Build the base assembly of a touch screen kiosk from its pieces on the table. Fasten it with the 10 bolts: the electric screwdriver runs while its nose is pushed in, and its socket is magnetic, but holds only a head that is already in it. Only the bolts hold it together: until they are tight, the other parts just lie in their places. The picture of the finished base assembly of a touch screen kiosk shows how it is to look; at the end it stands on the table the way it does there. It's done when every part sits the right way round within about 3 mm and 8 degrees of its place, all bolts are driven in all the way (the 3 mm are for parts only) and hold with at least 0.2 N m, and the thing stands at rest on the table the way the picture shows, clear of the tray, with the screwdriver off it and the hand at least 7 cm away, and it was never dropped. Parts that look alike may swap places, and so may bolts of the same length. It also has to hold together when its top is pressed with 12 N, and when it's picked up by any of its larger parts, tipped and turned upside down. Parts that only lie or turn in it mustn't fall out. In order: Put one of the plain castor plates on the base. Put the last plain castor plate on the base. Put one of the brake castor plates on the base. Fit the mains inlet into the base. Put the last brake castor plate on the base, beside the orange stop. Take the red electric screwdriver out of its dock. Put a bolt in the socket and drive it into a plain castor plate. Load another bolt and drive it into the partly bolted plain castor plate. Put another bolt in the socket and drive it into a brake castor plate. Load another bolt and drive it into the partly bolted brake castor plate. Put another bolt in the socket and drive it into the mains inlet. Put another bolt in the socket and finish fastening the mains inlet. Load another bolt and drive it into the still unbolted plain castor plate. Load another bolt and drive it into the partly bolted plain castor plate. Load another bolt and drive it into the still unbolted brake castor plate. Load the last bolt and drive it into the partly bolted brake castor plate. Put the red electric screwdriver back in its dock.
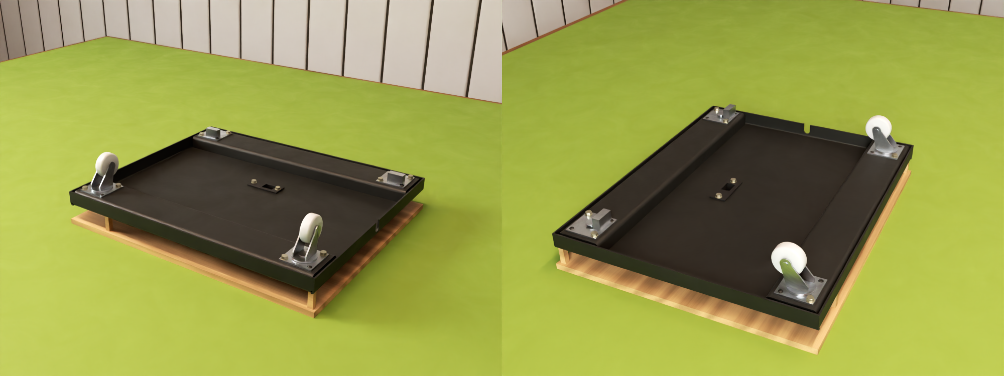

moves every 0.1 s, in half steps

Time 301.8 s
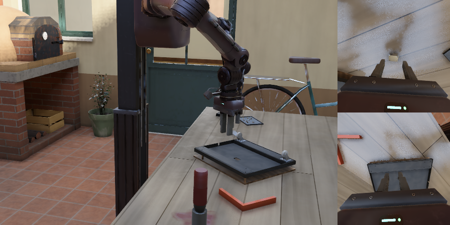C515 R555614599500600501447499585026e515501552 L582639714503600497565500576050e567527778

hold
hold
hold
hold
R498498500
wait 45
L498500500
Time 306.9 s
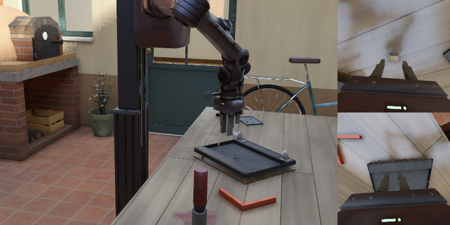C515 R555613599500600501447499585026e515501552 L581639714503600497565500576050e567527778

L498504500
L498510500
L500518500500502500500
L502526500
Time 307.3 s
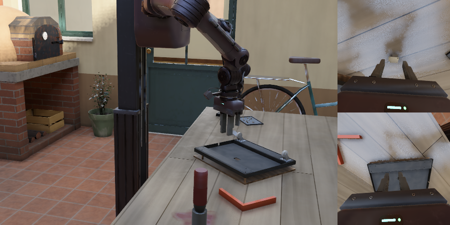C515 R555613599500600501447499585026e515501552 L582642714503600497566500575050e567529777

L500530498
L500530498
L500524498
L498518500
